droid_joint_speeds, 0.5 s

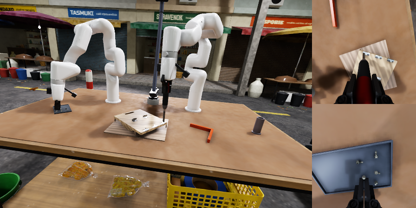R joints -31 6 -9 152 -6 15 -158, 361 -581 34, 8 -11 -99, 83 55 0, 2. L joints 40 -7 -10 124 -2 63 100, 440 118 234, 1 1 -100, 93 -36 1, 29. Camera 1171 141 391, -94 -9 -32, -12 99 7

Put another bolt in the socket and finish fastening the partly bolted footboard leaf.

[0.15, -0.29, 0.13, -0.10, 0.25, 0.71, 0.07, 1.00, 0.00, 0.01, 0.00, 0.02, 0.00, -0.03, 0.00, 0.83]
